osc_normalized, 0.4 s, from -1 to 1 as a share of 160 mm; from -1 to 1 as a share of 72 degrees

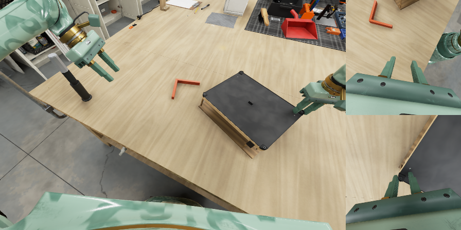R 512 -462 854, 0 0 -100, 7 100 0, 27. L 529 253 966, -4 -49 -87, -100 7 0, 42. Base. Camera 171 6 1278, 54 5 -84, 9 -100 0

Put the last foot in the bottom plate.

[-0.002, 0.011, 0.003, 0.000, 0.000, 0.000, 0.52, 0.000, 0.000, 0.000, 0.000, 0.000, 0.000, 0.23, 0.000, 0.000, 0.000]
